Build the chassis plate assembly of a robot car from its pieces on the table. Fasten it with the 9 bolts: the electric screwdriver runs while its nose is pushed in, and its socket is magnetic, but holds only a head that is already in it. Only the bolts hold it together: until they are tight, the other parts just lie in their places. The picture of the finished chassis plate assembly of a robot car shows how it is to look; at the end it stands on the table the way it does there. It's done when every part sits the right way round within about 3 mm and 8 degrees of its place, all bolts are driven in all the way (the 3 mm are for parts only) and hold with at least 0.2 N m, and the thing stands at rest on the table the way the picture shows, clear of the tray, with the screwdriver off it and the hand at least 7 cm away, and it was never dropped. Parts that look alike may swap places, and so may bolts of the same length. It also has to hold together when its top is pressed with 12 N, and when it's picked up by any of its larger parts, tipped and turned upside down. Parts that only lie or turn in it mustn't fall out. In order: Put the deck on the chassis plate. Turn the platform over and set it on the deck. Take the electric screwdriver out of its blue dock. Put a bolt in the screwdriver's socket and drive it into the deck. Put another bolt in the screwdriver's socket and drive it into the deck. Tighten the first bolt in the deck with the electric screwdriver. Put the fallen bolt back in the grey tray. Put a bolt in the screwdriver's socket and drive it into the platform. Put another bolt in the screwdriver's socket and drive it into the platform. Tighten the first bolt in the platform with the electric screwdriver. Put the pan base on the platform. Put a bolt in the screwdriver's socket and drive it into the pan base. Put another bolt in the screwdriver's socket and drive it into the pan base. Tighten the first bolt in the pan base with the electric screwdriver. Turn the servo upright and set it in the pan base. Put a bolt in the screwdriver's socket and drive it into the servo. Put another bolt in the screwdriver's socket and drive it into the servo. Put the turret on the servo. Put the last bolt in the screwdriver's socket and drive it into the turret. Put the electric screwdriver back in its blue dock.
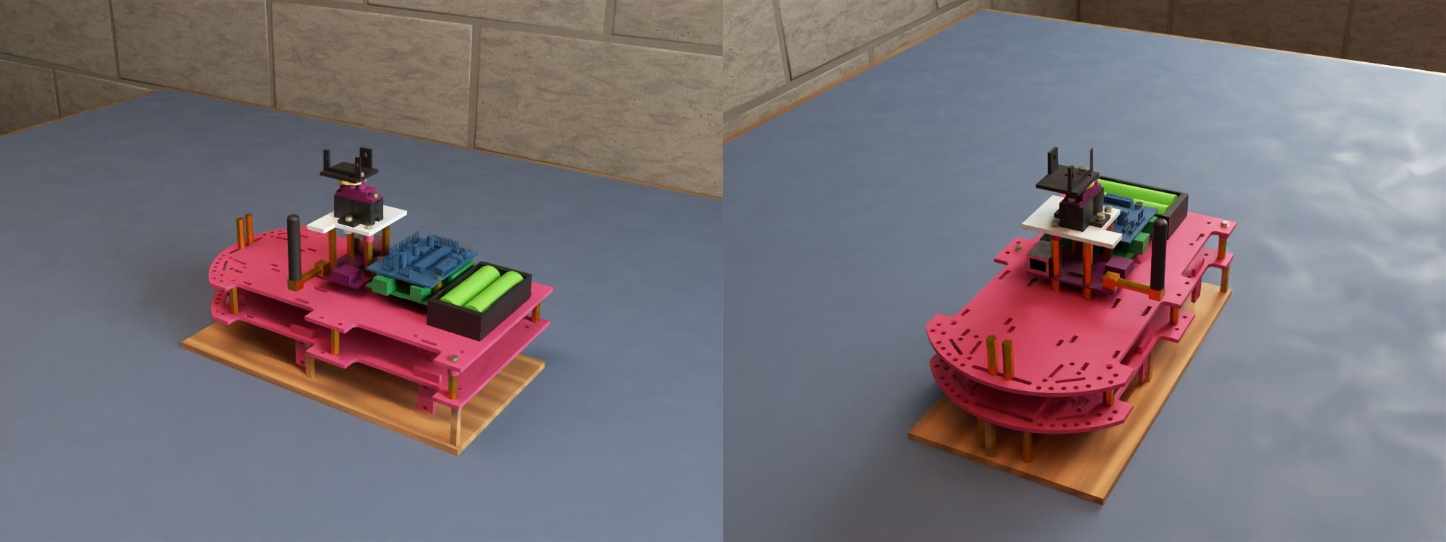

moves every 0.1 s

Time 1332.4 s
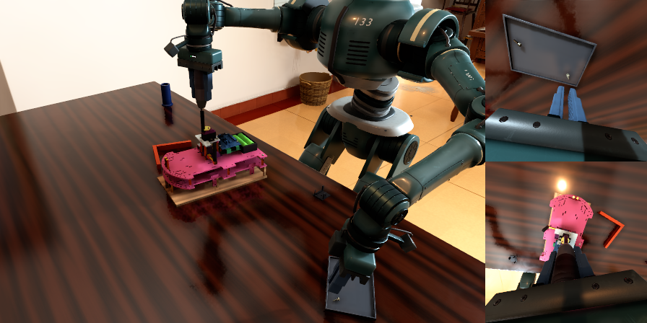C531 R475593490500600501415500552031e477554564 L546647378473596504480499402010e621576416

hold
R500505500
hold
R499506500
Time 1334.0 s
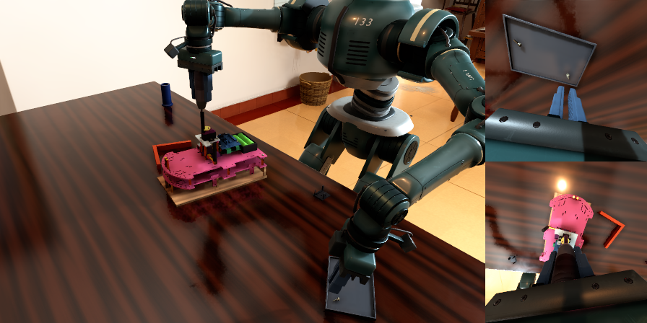C531 R475594490500600501415500552031e476554564 L546647378473596504480499402010e621576416

R500505500
hold
R499506500
hold
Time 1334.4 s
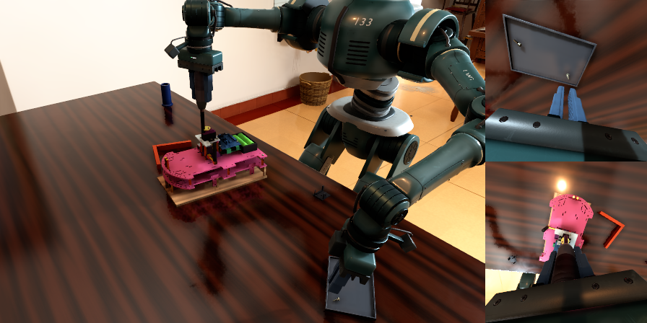C531 R475594490500600501415500552031e476554564 L546647378473596504480499402010e621576416

R499505500
hold
hold
hold
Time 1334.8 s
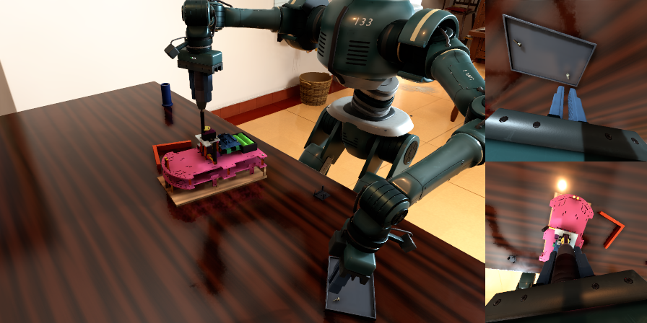C531 R475594490500600501415500552031e476554564 L546647378473596504480499402010e621576416

hold
hold
hold
Re499514499
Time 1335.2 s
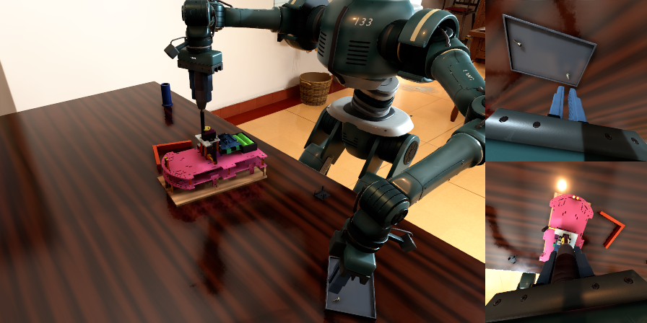C531 R475594490500600501415500552031e476554564 L546647378473596504480499402010e621576416

Le500500500
Re500507500
hold
hold
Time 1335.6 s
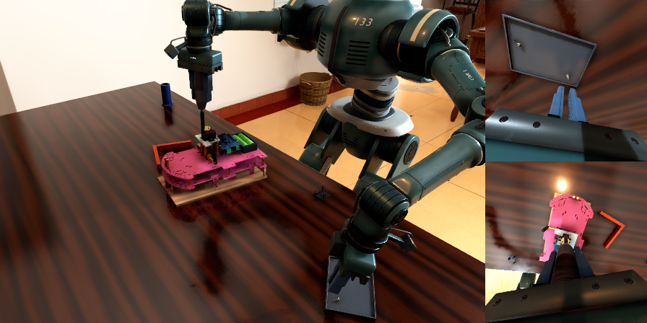C531 R475594490500600501415500552031e476557563 L546647378473596504480499402010e621576416

hold
hold
hold
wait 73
R499500500
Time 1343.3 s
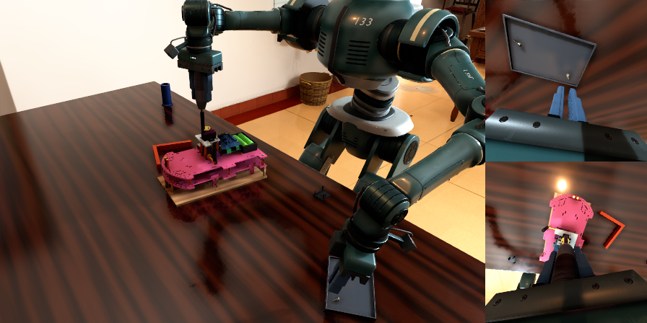C531 R475594490500600501415500552031e476557563 L546647378473596504480499402010e621576416

R499493500e500491501
R500484500e501482500 Le500500500
R503475499e503474499
R517472491e507473491
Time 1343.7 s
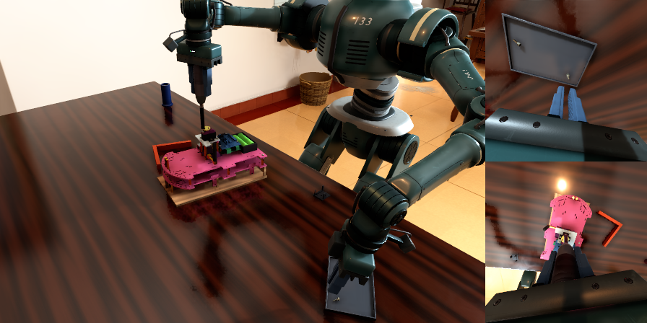C531 R476589490501600501415500552031e477551563 L546648378474596504480499402010e621576416

R531473482
R541480477e512481476
R545485475e514479474
R546493474
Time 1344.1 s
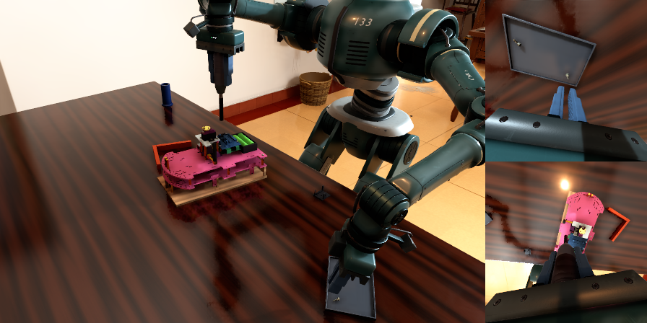C531 R492580481500600501415500552031e482541554 L546647378473596504480499402010e621576416

R546499474
R544509475
R541518477
R536528480
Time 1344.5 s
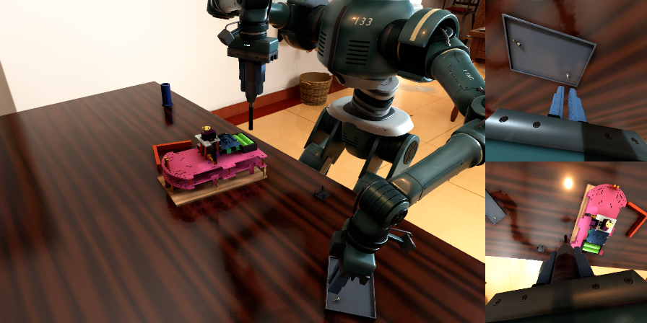C531 R510583470500600501415499552031e489541541 L546647378474596504480499402010e621576416

R531534482 L500501500500500500505
R525533485 L500507500500501500500
R521529488 L501515501500502500500
R515520492 L501517501500502500497
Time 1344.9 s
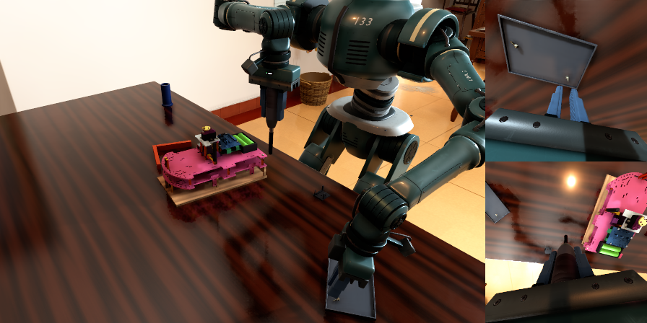C531 R522597463500600501415500552031e493547533 L546650378474596505479499402015e620578416

R509513495 L500515500
R505506498 L500508500
hold
hold
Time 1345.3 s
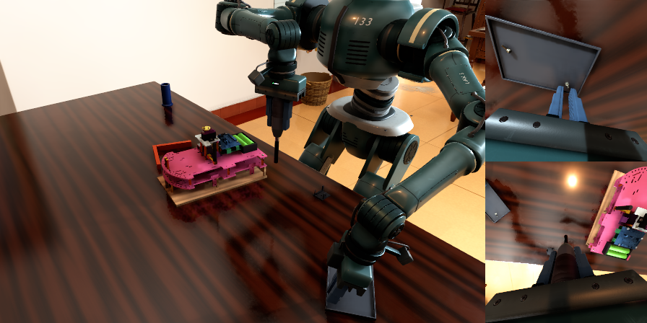C531 R525601462500600501415500552031e494549531 L546655378474596505478499402012e619579417

hold
hold
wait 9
L500502500
L500503500
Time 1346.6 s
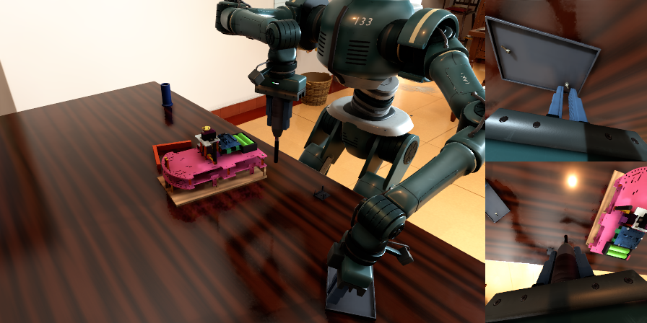C531 R525601462500600501415500552031e494549532 L546655378474596505478499402012e619579417

L500503500
R500499500 L500503500
L500504500
L500504500
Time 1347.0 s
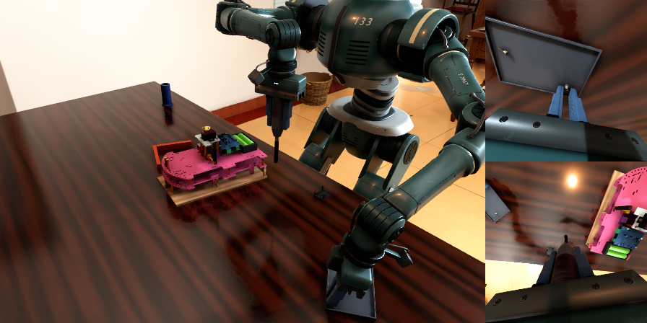C531 R525601462500600501415500552031e494549532 L546656378474596505478499402012e618580417

L500504500
L500500500
hold
hold
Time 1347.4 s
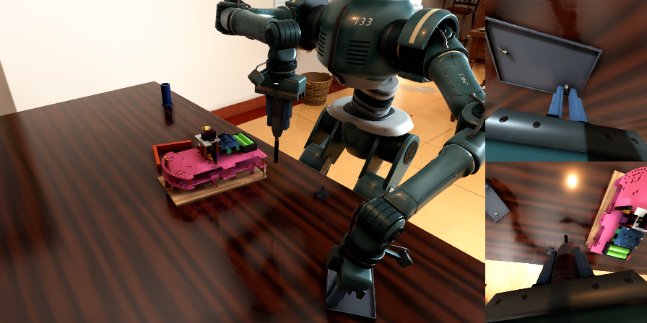C531 R525601462500600501415500552031e494549532 L546656378474596505478499402012e618580417

hold
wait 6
L500500500500500500488
hold
hold
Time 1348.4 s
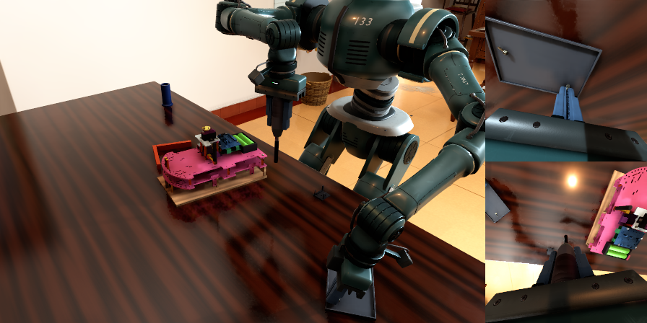C531 R525601462500600501415500552031e494549532 L546656378474596505478499402002e618580417

hold
hold
hold
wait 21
L500493500
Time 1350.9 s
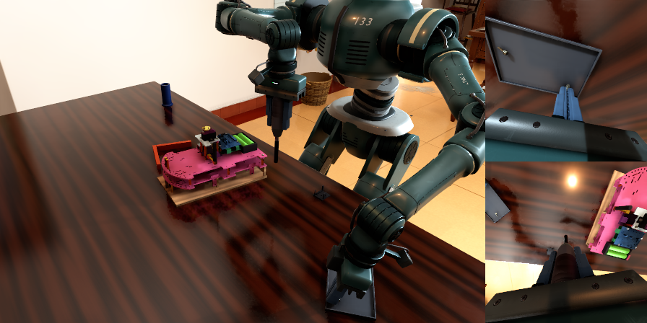C531 R525601462500600501415500552031e494549532 L546656378474596505478499402002e618580417

L500483500
L499476505499506502500
L498473514498516505500
L495479522497525508500
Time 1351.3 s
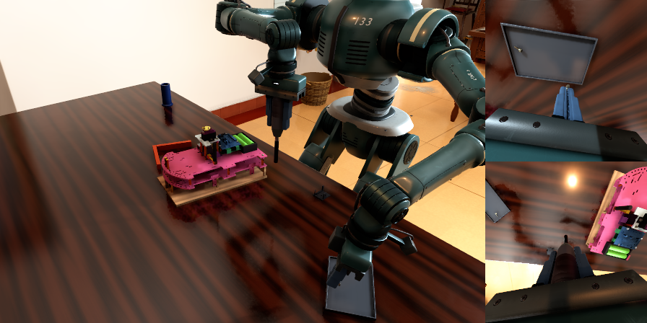C531 R525601462500600501415500552031e494549532 L546646382470595507463495407002e623577416

L494488526496531511500
L494496529494534512500
L494497529493534513500
L493497529492533514500
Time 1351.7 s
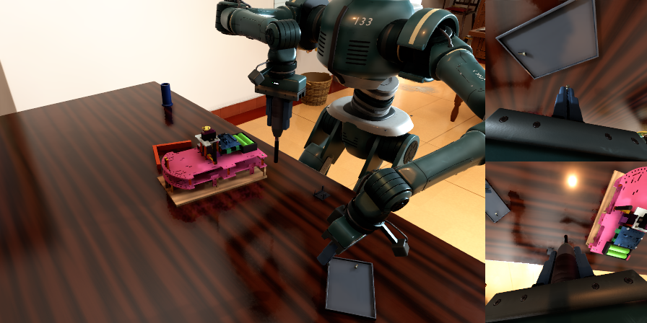C531 R525601462500600501415500552031e494549532 L543644394459590516426477437002e630577416

L493497528491532515500
L494497528490532515500
L494496528488531516500
L494497528487530517500
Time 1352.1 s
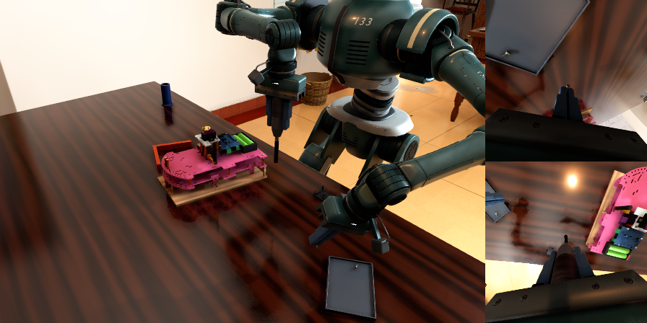C531 R525601462500600501415500552031e494549532 L540642407448582524415451482002e636578418

L494497528487530517500
L494497528486529518500
L494496529485528519500
L494496529484527519500
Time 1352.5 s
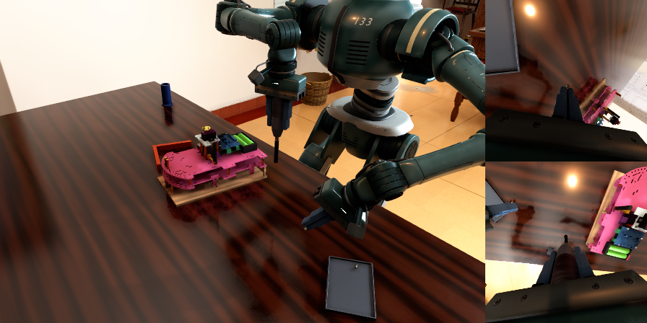C531 R525601462500600501415500552031e494549532 L538641419439573531433432528002e641581419

L494496528483527519500
L494496528483526520500
L494496529483526521500
L495496529482524522500
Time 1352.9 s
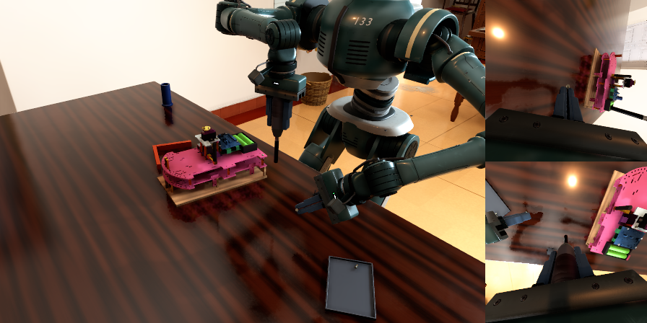C531 R525601462500600501415500552031e494549532 L535639431432562539473430566002e643584421

L494496529481523522500
L495496528480522522500
L495496528480521523500
L495496528479519524500
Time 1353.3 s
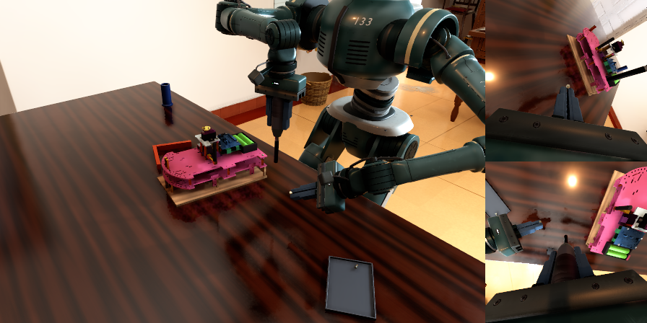C531 R525601462500600501415500552031e494549532 L533638443426551545518451585002e645589424

L494496529479518525500e503514507
L494496528479516524500
L494496526480514523500
L491495523484511519500
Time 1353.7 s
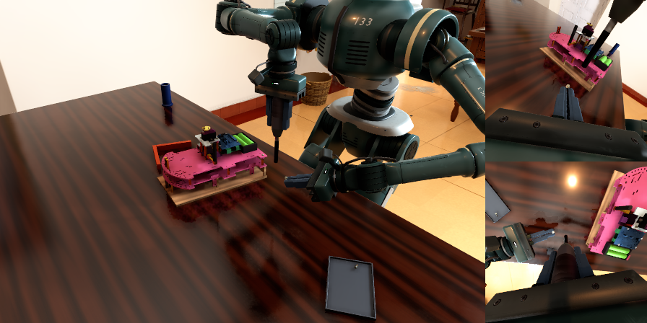C531 R525601462500600501415500552031e494549532 L530636455421538548548489587002e646596427

L487494520489507512500
L485494515494504506500
L486495511
L491497506499500501500
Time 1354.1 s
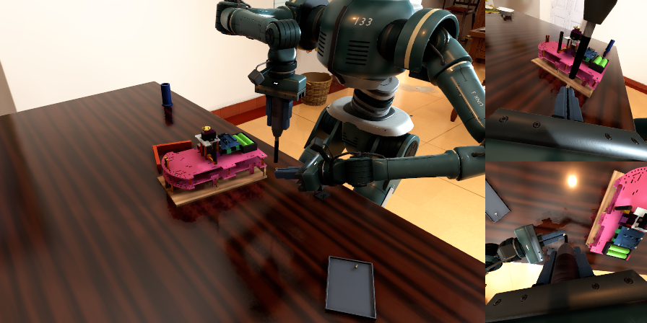C531 R525601462500600501415500552031e494549532 L524634461421535550553500585002e642600428

hold
L500500501
hold
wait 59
R500502500
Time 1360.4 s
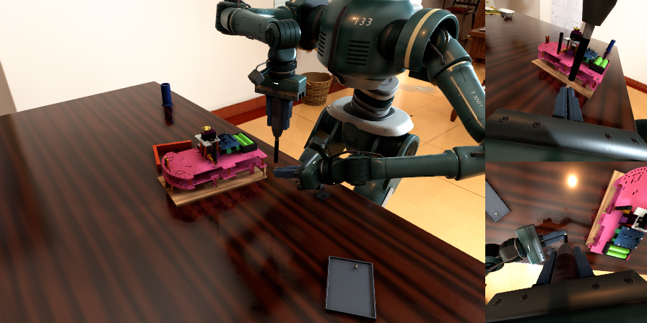C531 R525601462500600501415500552031e494549532 L524634461420535549553501585002e641600428

R500506499
R500510498
R500510499
R500508500
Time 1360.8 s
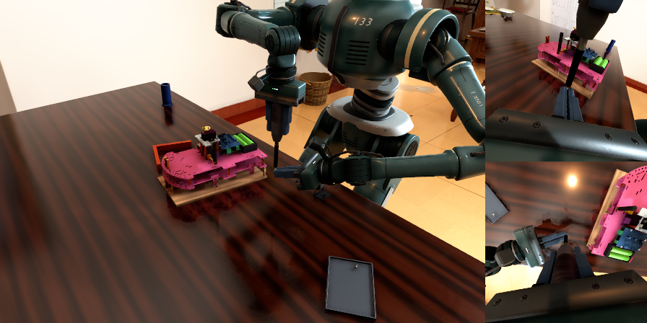C531 R525605461500600501415500552031e494551531 L524634461421535549553501585002e641600428

R500507500
R500506500
hold
hold
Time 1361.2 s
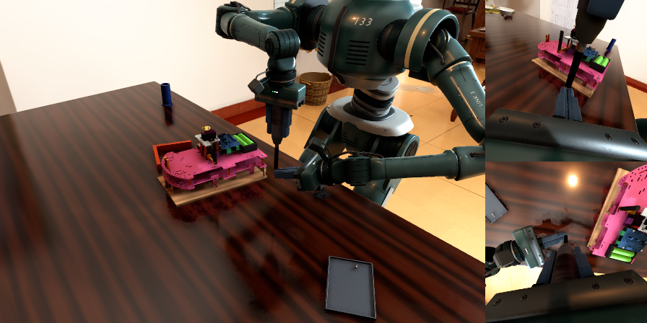C531 R525606461501600501415500552031e494552531 L524635461421536549553501585000e641600428

L500497500
R500504500
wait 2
R500504501
R500505500
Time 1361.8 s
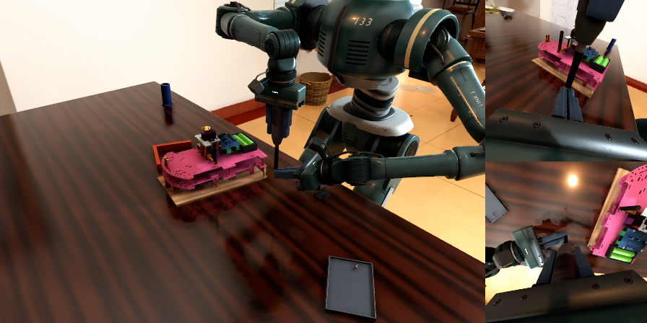C531 R525606461501600501415500552031e494552531 L524635461421536549553501585002e641600428

hold
R500504500
hold
R501504500
hold
